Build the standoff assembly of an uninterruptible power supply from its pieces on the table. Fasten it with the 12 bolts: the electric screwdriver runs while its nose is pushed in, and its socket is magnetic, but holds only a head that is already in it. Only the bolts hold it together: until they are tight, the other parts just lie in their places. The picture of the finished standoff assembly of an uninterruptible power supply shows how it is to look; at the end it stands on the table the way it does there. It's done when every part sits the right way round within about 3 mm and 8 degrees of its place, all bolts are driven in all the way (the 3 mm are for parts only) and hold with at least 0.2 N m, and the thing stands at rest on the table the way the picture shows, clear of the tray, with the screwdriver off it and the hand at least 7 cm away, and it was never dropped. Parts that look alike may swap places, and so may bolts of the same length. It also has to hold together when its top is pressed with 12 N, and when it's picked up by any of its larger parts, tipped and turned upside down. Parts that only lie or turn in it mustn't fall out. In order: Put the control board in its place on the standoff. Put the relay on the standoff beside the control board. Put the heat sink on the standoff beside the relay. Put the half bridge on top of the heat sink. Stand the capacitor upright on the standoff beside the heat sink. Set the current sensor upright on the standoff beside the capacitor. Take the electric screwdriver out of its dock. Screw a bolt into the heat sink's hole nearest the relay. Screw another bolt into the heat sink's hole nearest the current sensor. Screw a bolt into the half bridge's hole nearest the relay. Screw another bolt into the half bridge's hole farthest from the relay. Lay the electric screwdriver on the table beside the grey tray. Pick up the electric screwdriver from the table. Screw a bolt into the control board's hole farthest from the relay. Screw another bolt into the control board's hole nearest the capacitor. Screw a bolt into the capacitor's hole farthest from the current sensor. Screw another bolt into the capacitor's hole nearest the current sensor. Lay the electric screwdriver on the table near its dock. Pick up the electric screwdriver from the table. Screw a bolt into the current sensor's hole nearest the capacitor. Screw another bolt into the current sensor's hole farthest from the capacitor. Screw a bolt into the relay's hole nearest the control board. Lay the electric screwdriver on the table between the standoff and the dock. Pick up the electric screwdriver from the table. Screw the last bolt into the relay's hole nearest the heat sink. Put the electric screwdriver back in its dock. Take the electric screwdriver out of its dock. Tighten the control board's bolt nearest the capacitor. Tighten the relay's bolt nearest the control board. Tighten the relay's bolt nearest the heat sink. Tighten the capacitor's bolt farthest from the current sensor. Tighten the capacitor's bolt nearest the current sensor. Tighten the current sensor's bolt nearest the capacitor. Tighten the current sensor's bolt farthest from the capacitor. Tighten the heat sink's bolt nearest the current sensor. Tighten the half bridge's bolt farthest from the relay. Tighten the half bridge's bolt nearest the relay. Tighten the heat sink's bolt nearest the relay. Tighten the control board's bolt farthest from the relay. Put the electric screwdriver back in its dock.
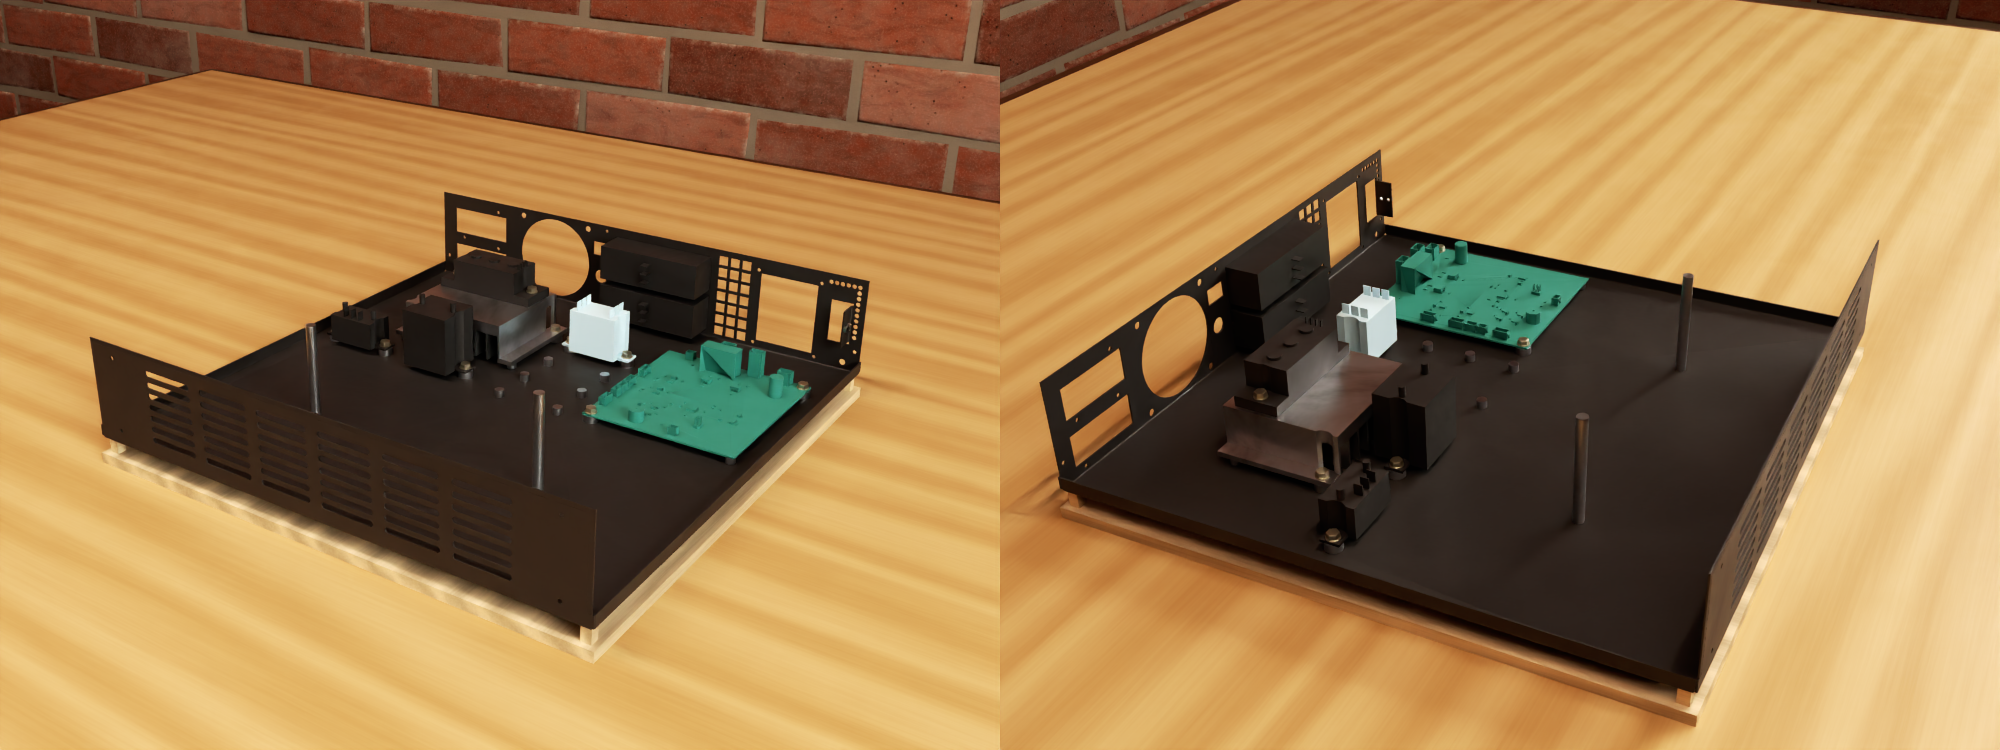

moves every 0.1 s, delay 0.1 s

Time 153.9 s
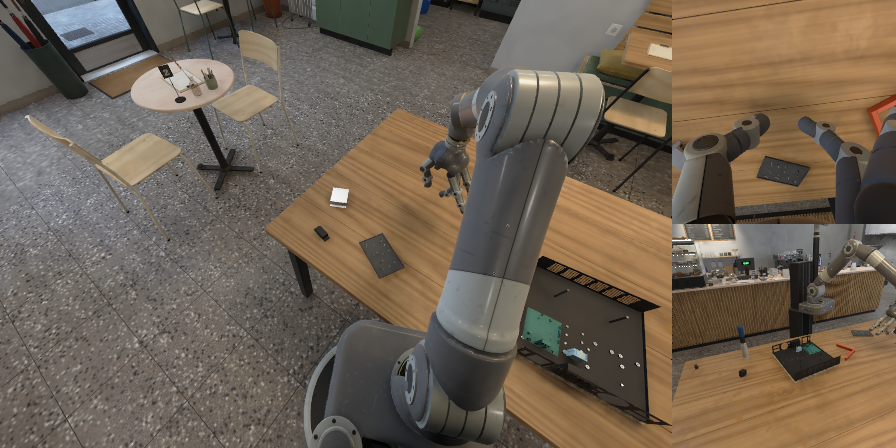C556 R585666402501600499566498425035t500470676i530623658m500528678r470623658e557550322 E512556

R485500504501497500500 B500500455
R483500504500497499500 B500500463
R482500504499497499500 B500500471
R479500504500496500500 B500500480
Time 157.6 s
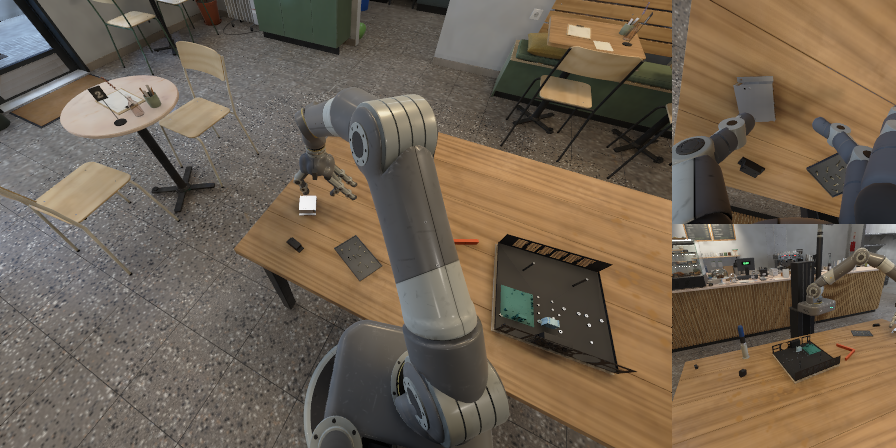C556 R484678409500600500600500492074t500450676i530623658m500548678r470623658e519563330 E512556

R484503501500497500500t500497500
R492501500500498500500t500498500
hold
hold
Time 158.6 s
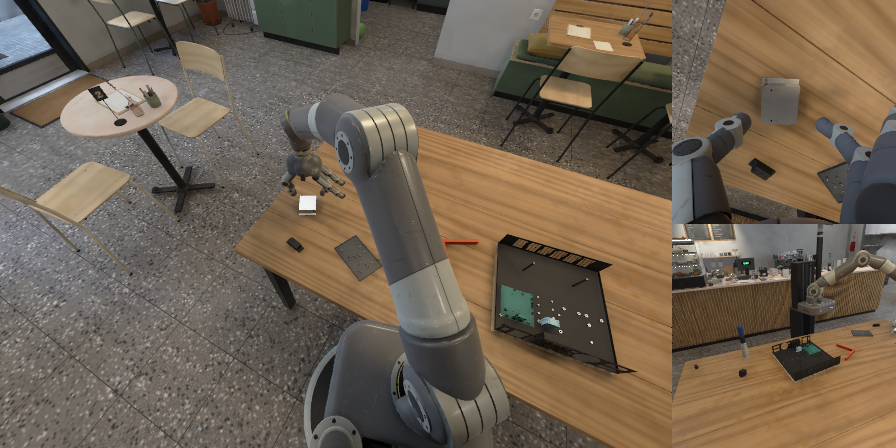C556 R476680410500600501600500498082t500446676i530623658m500551678r470623658e515566331 E512556

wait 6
R500501500
R499505500
R498511500
R497517500500499501500
R497520501
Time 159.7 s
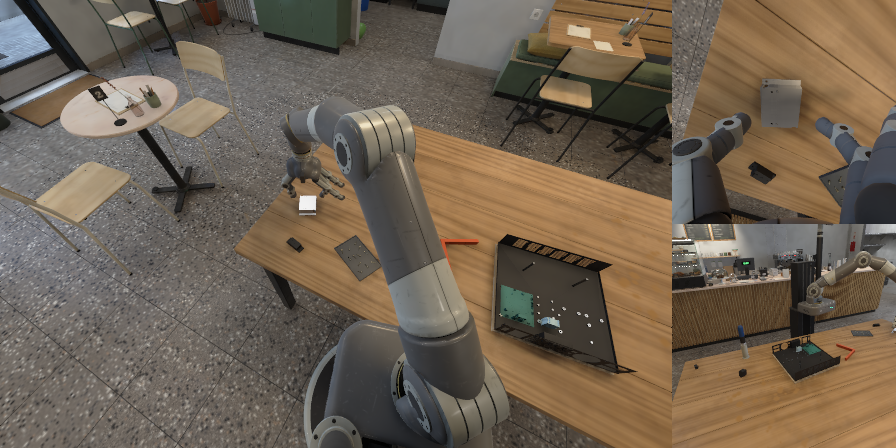C556 R475683410500600501600500498082t500446676i530623658m500551678r470623658e515567332 E512556

R498520501
R498518500
R499516500501500500500e501507505
R500513500
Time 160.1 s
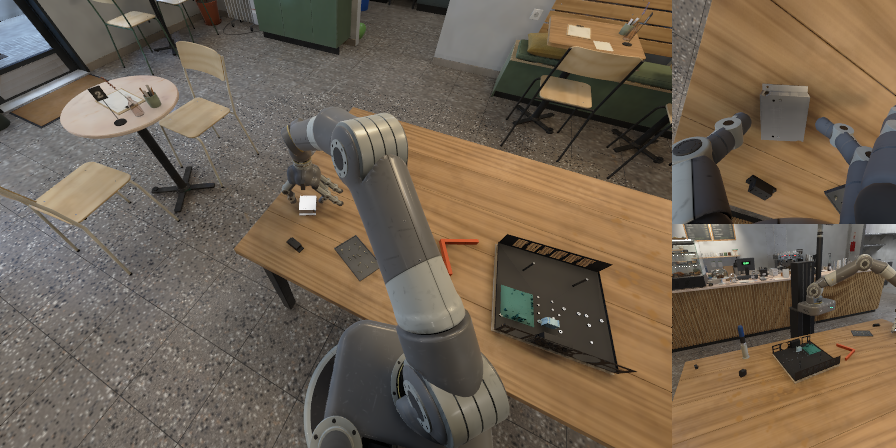C556 R474692410499600501600501499082t500446676i530623658m500551678r470623658e513572335 E512556

R501508500
R500505499
R500502500
hold
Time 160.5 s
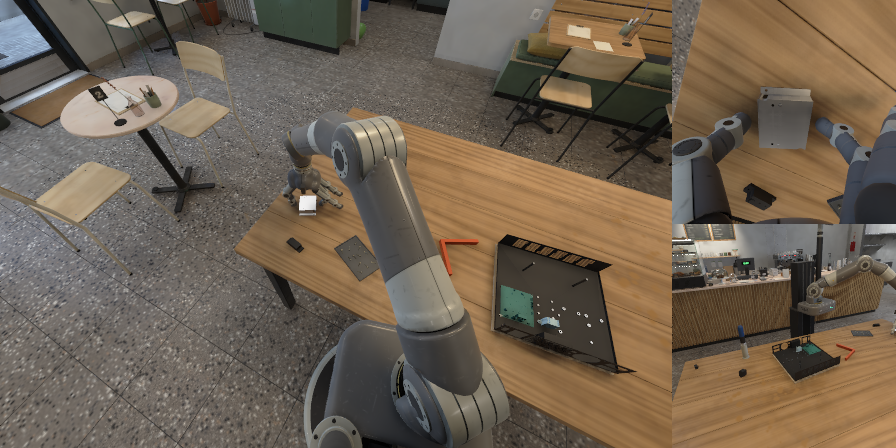C556 R474695410499600501600501499082t500446676i530623658m500551678r470623658e514574336 E512556

hold
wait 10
R501500499
R501500498
hold
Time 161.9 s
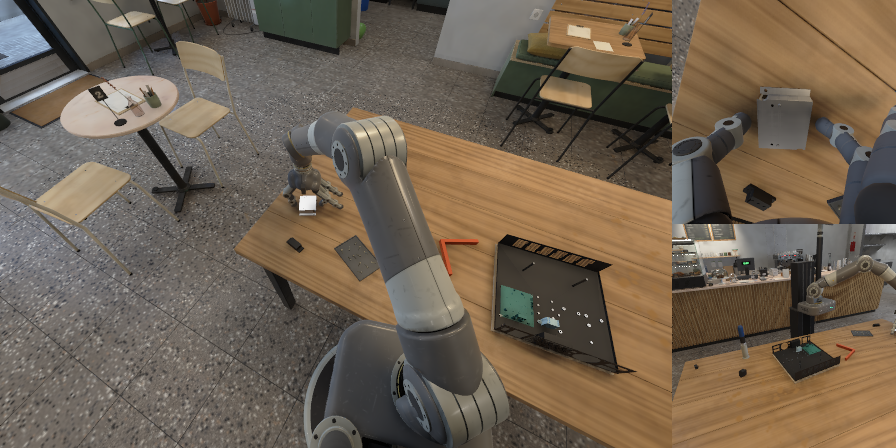C556 R474695410499600501600501499082t500446676i530623658m500551678r470623658e514574336 E512556

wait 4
Rt500505500m500495500
hold
hold
Rt500505500m500495500
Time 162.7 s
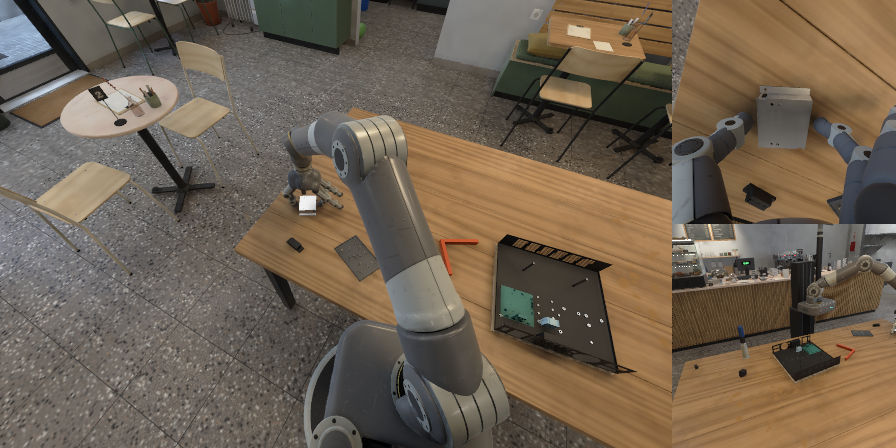C556 R474695409499600501600501499074t500450676i530623658m500547678r470623658e514574336 E512556

Rt500505500m500495500
Rt500505500m500495500
Rt500505500m500495500
Rt500505500m500495500
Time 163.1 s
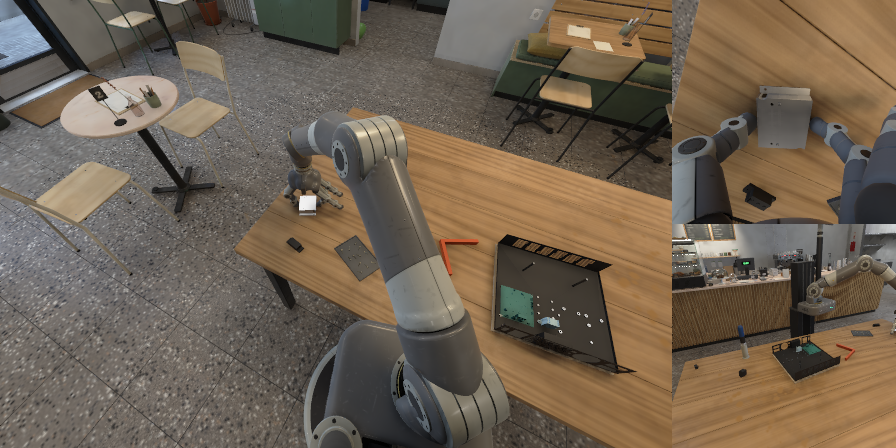C556 R474695409499600501600501499066t500454676i530623658m500543679r470623658e514574336 E512556

Rt500505500m500494500
Rt500500499m500494500
Rt500503499i500501499m500495499r500501499
Rt500508498i500498501m500488497r500498501
Rt500513498i500494505m500482495r500494505
Rt500514498i500492507m500481495r500492507
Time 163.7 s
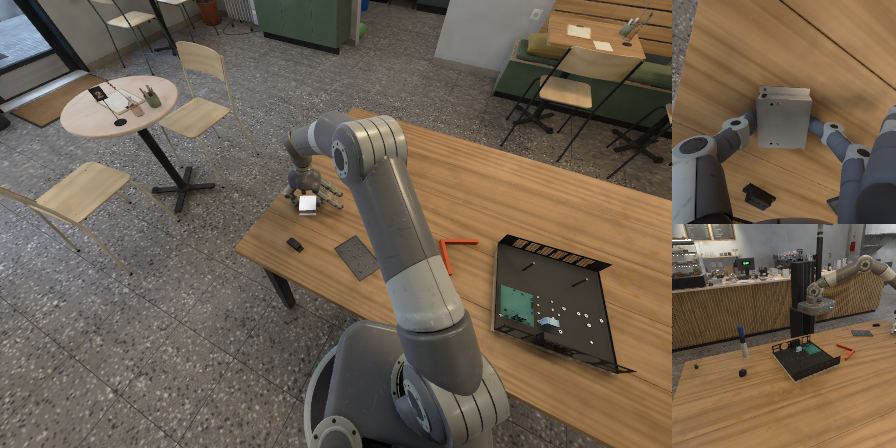C556 R474695409499600501600501499058t500456676i530620661m500538678r470620661e514574336 E512556

Rt500515498i500493505m500480495r500493505
Ri500494504r500494504
Ri500495503r500495503
Ri500493505r500493505
Ri500492505r500492505
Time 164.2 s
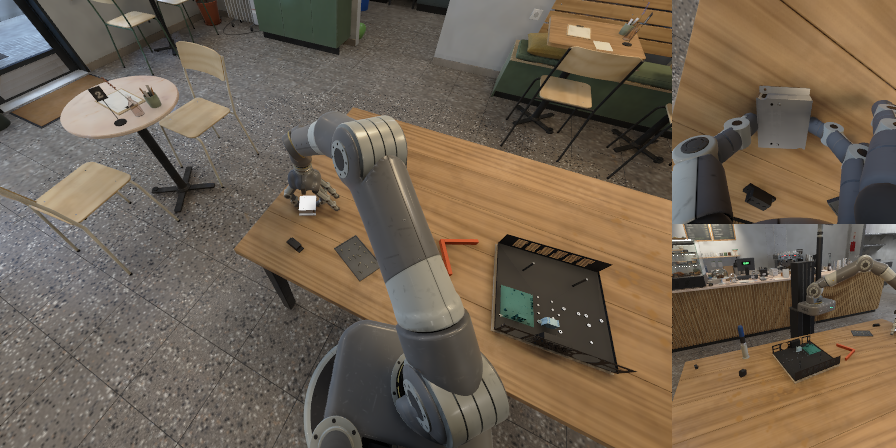C556 R474695409499600501600501499057t500457676i530609669m500538678r470609669e514574336 E512556

Ri500494504r500494503
Ri500499500r500499500
Ri500500499r500499500
Ri500499500r500496502
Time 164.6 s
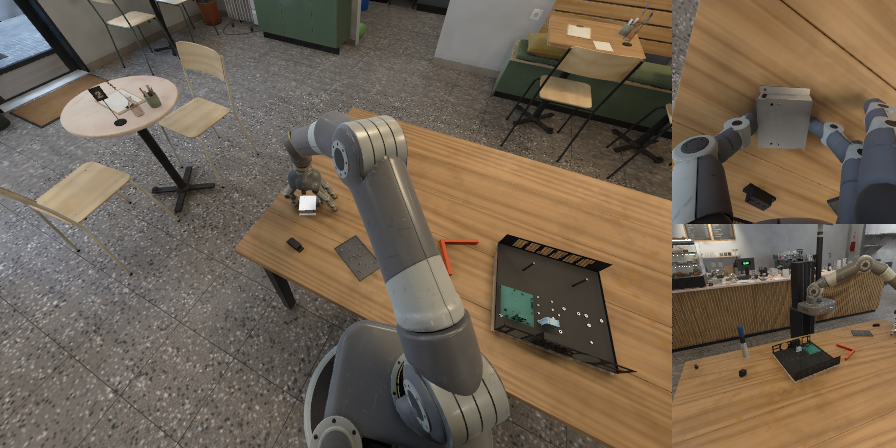C556 R474695409499600501600501499057t500457676i530604672m500538678r470604672e514574336 E512556

Ri500496502
Ri500494503r500495502
Rr500496502
Rr500496501
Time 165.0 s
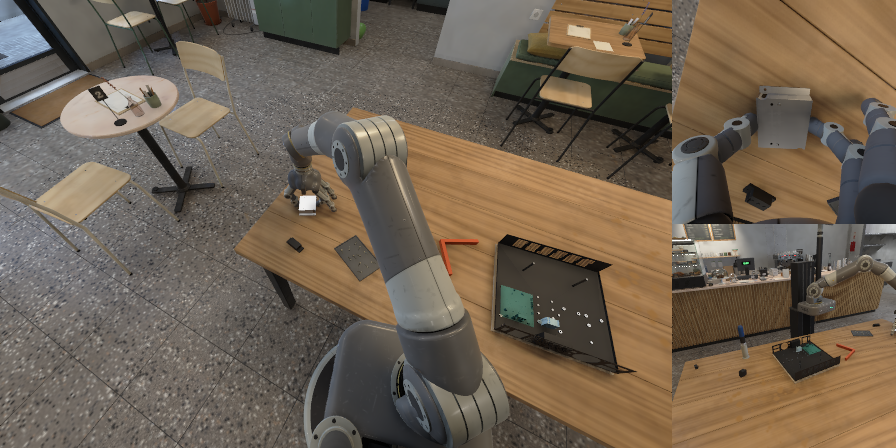C556 R474695409499600501600501499057t500457676i530599674m500538678r470598675e514574336 E512556

Ri500497501r500497501
Ri500497501
hold
R500497500
R500495500
R501488499
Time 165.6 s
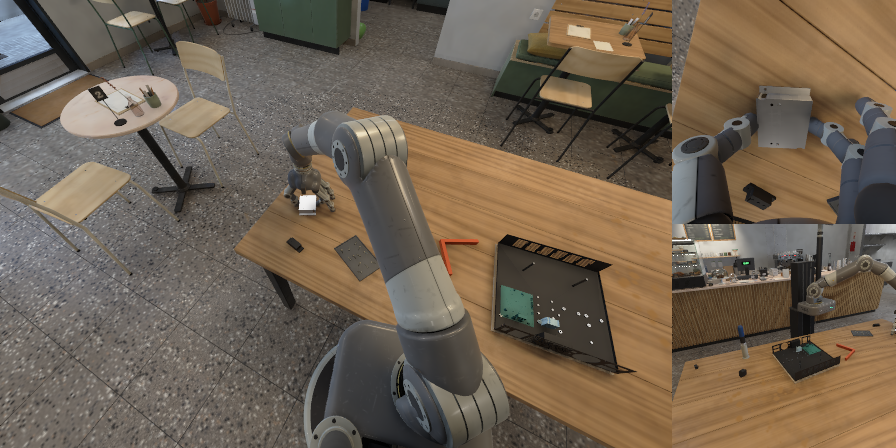C556 R474694409499600501600501499057t500457676i530595676m500538678r470595676e514573336 E512556

R503480499
R506470499500499500500
R510462498
R516459497500498500500
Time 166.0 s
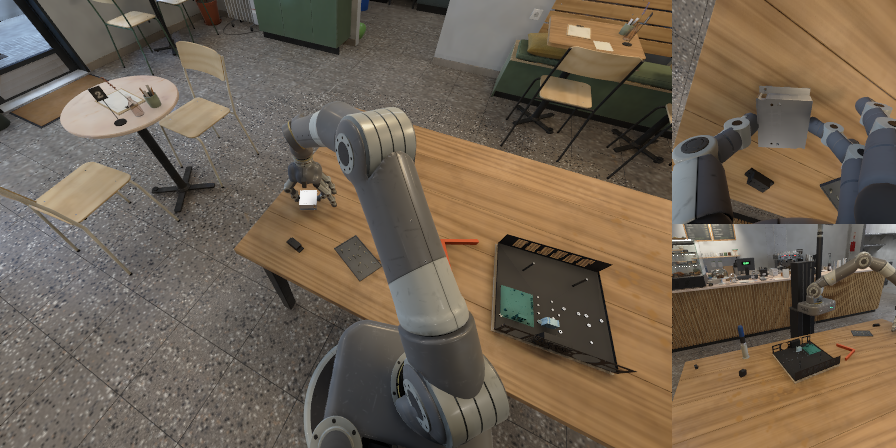C556 R476685409499600502600501500057t500457676i530595676m500538678r470595676e515569333 E512556

R522462496499497500500
R530470495499496500500
R538480494499496500500
R546489492499495500500
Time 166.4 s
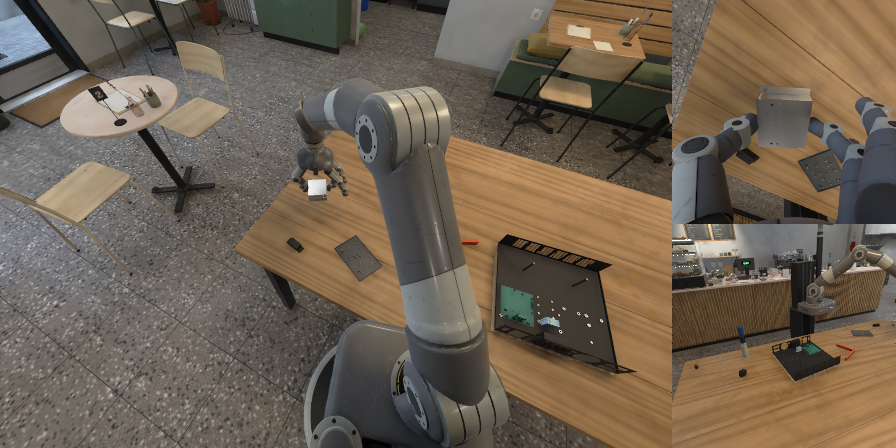C556 R489669407499600502600501505057t500457676i530595676m500538678r470595676e525555326 E512556

R551496492500494500500
R553499493500494499500
R553498493499494499500e528489492
R553499491499493500500
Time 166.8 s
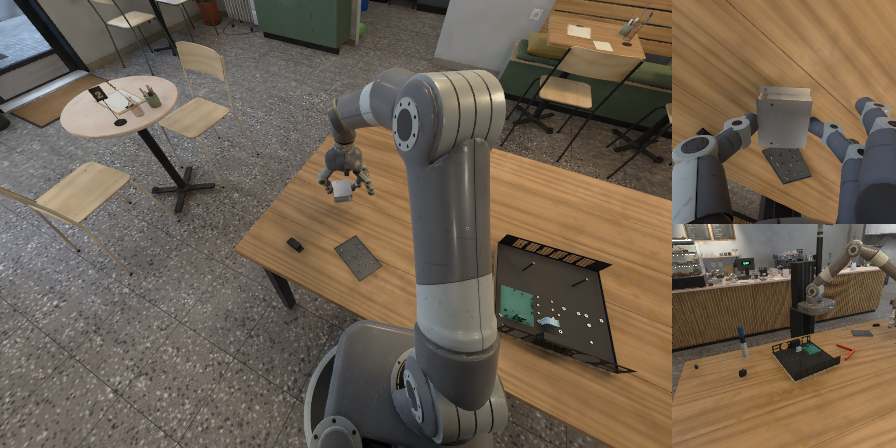C556 R512668403499600501599501515057t500457676i530595676m500538678r470595676e537549321 E512556

R553500490500493500500
R553500489500494500500
R553501488499494499500
R553501487499493499500
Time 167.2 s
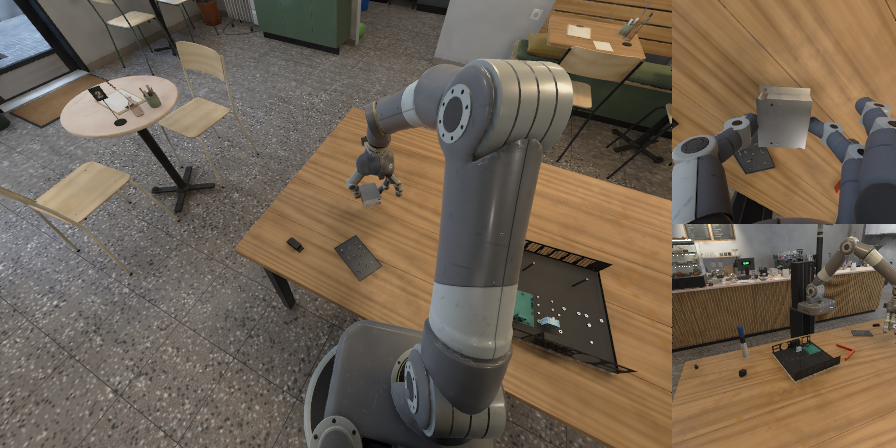C556 R536668398499600501597501525057t500457676i530595676m500538678r470595676e547545317 E512556

R552500487500493500500
R551499486500493500500
R551500484500493499500
R550499483500493499500
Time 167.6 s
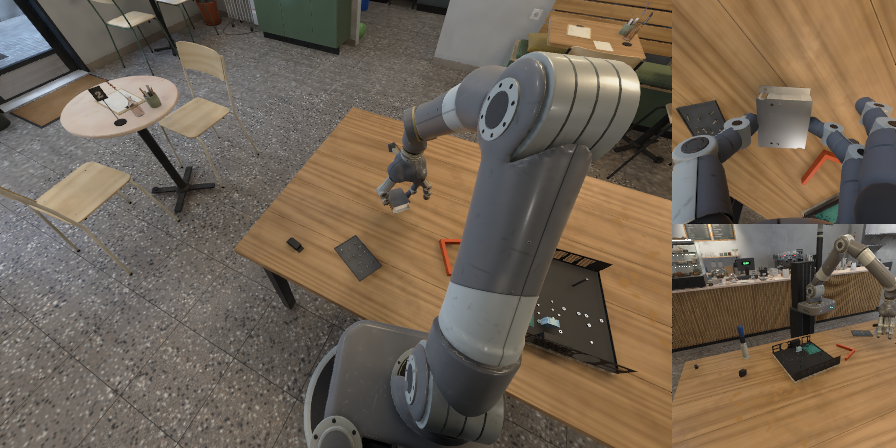C556 R559669392499600501593500536057t500458676i530595676m500538678r470595676e556542312 E512556

R549498482499493500500
R549498481499493500500
R549498480500493500500e522496486
R549498478500492499500
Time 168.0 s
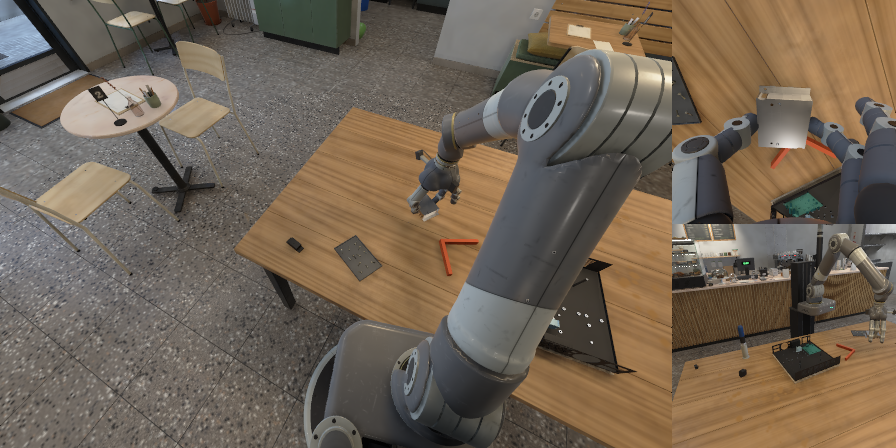C556 R577668384499600501589501545057t500458676i530595676m500538678r470595676e562540308 E512556

R549499476500492499500
R548500475499492500500
R549501475499493500500
R548501474500493500500
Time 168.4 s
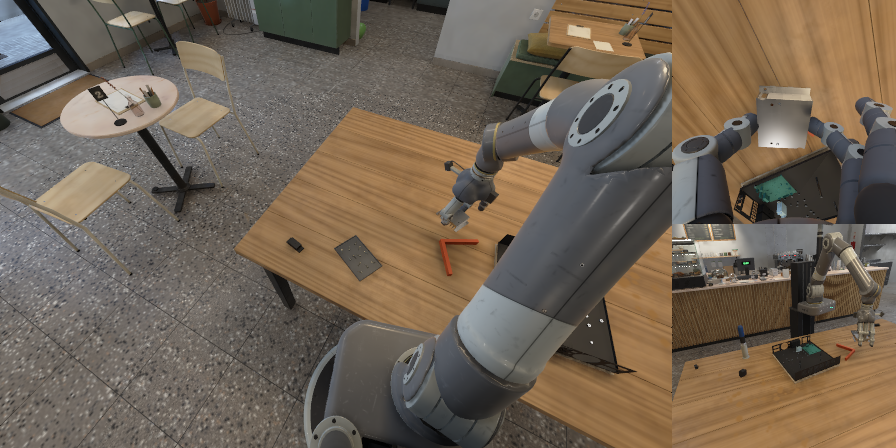C556 R599668374499600501583501556057t500458676i530595676m500538678r470595676e571539302 E512556

R546501474500492500500
R543500473500492499500
R542500471500492499500
R541499468500492500500
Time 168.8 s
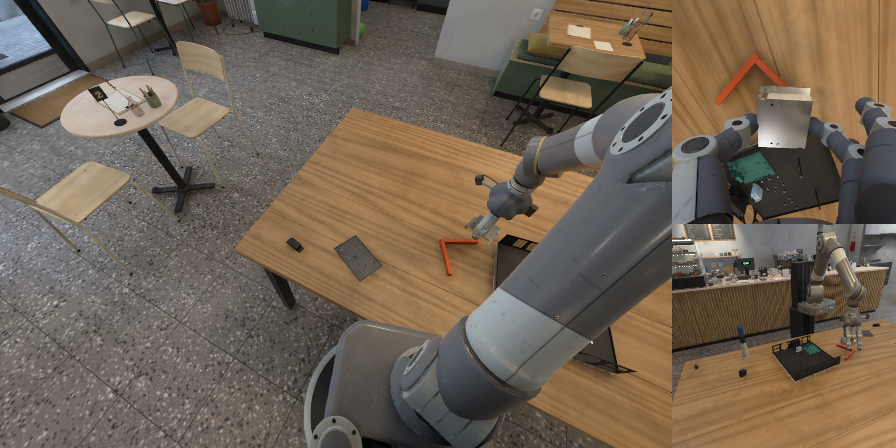C556 R619669361499600501576500566057t500458676i530595676m500538678r470595676e578539296 E512556

R540499466500493500500
R539499465499493500500
R539498464499492499500
R539498463500492499500
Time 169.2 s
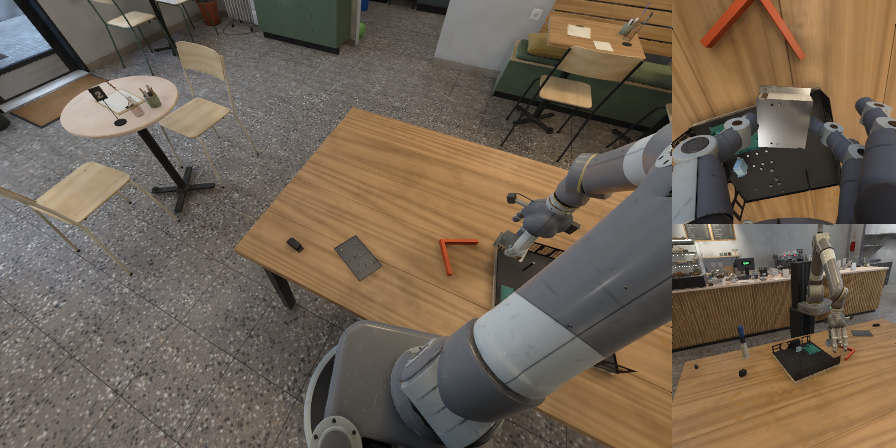C556 R637668346499600500567501574057t500458676i530595676m500538678r470595676e585539290 E512556

R538498462500492500500e516502480
R536499460500492500500
R533499458500492500500
R529499457500492500500
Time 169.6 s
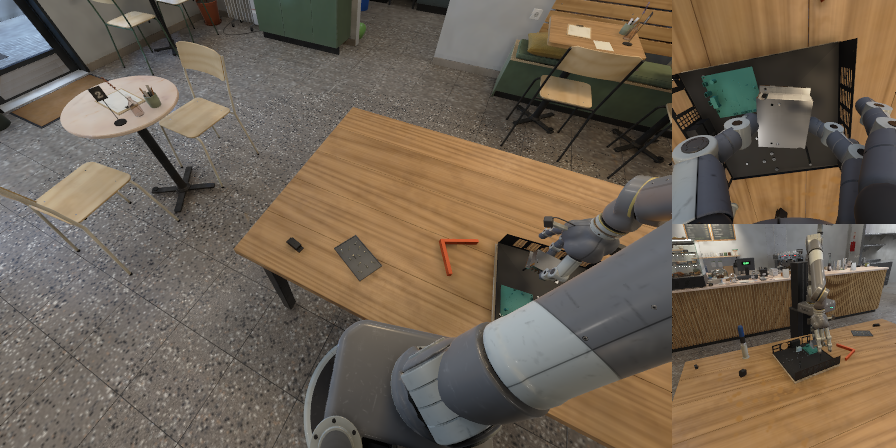C556 R653668329499600501557500582057t500458676i530595676m500538678r470595676e591539281 E512556

R527500455499492499500
R526501454499492499500
R525502454500493500500
R522504458500494500500
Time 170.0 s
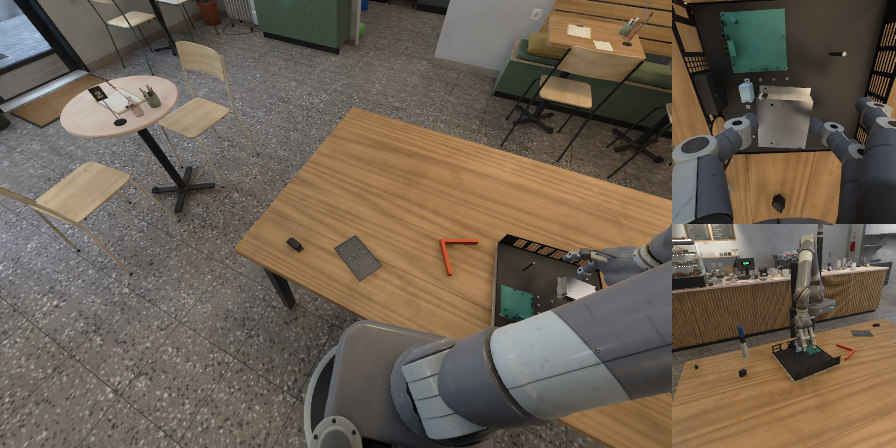C556 R666668306499600500545500589057t500458676i530595676m500538678r470595676e596540271 E512556

R519506464499494500500
R514507475499496500500
R509506485500498499500
R504504493500499499500
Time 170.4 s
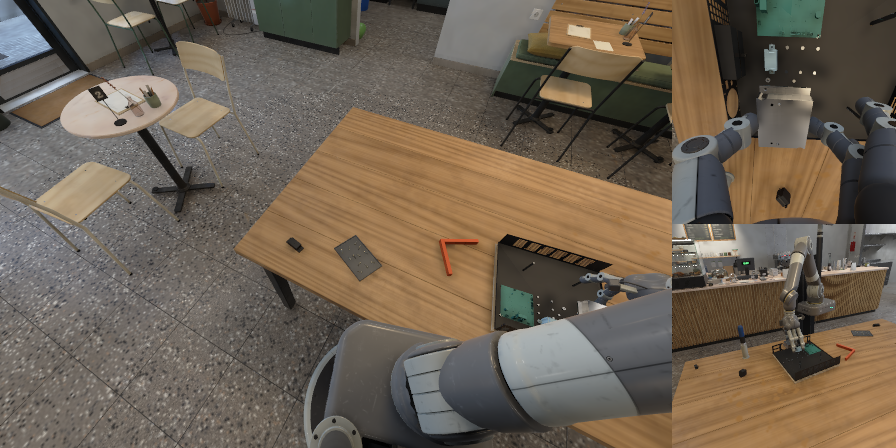C556 R672671294499600500539500592057t500458676i530595676m500538678r470595676e600542267 E512556

hold
hold
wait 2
Rt500514497
R500500499500499500500
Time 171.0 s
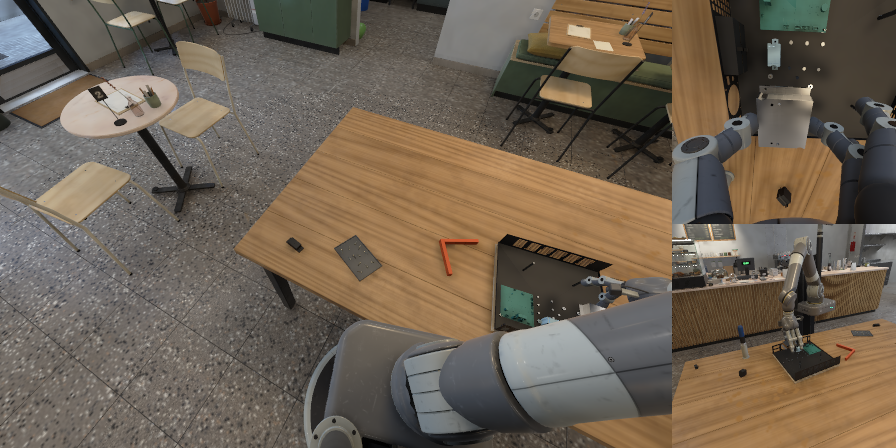C556 R673672294499600500539500592057t500458676i530595676m500538678r470595676e600542266 E512556

hold
hold
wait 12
R499502500
R499506500
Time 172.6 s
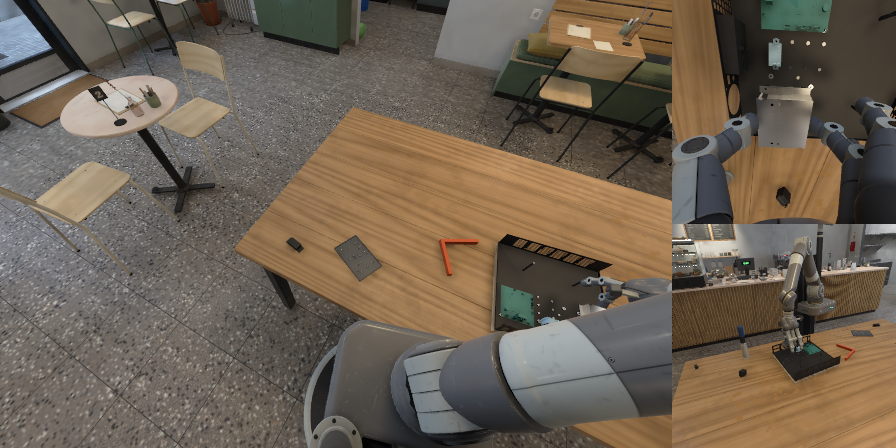C556 R673672294499600500538500593057t500458676i530595676m500538678r470595676e601542266 E512556

R498512500500500501500
R498517500
R498520500
R498520501
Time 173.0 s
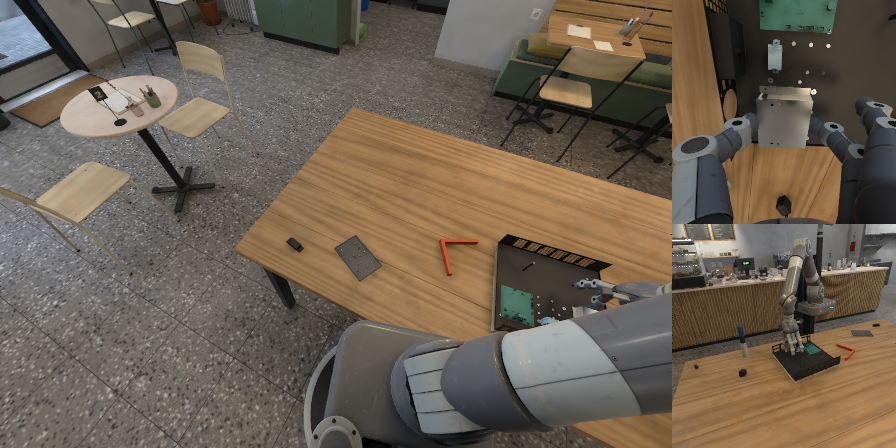C556 R672679294498600500538501592057t500458676i530595676m500538678r470595676e604545267 E512556

R499518501
R499516500
R500512500
R499507500
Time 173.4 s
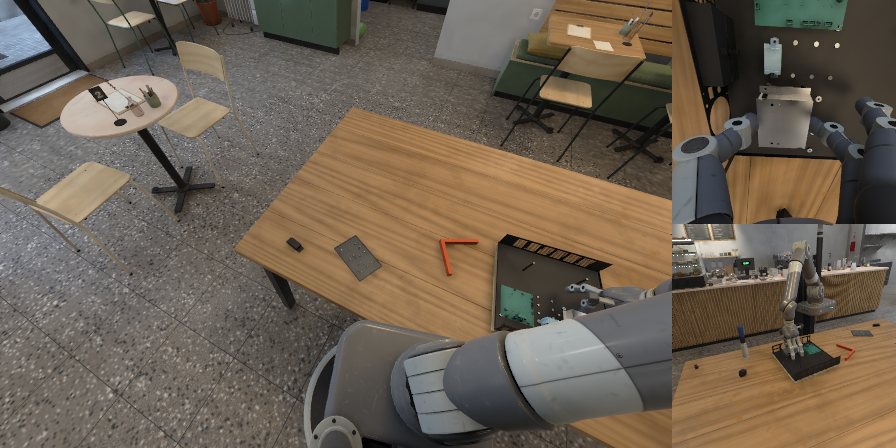C556 R672686294498600500538501592057t500458676i530595676m500538678r470595676e607548268 E512556

R499503500
hold
R500500500
hold
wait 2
